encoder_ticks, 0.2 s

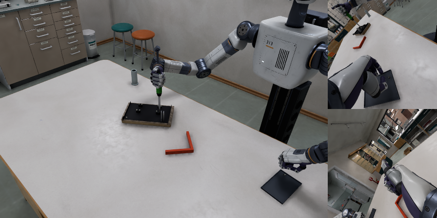R joints 24 33 2 85 115 -66 21, 585 -243 275, -13 99 6, 99 13 3, 0, tips 54 100 78, 22 35 62, 5 29 63, -11 30 68, -28 41 75. L joints 76 85 -104 112 117 -44 -71, 382 329 47, 0 0 -100, -21 98 0, 1, tips 18 -35 106, 18 -58 108, 7 -43 74, -10 -40 66, -21 -39 60. Torso joints 662. Base. Camera 1198 598 856, -46 -66 -59, -82 57 0
2319,2421,2076,3012,3362,1299,2289,0,54,100,78,22,35,62,5,29,63,-11,30,68,-28,41,75,2910,3012,859,3321,3374,1542,1235,1,18,-35,106,18,-58,108,7,-43,74,-10,-40,66,-21,-39,60,662,0,0,2048

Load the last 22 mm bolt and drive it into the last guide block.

2319,2423,2076,3014,3361,1299,2290,0,54,100,78,22,36,61,5,32,59,-11,32,64,-28,41,73,2910,3013,859,3322,3374,1543,1235,0,18,-35,106,18,-58,108,7,-43,75,-10,-40,66,-21,-39,60,662,0,0,2048
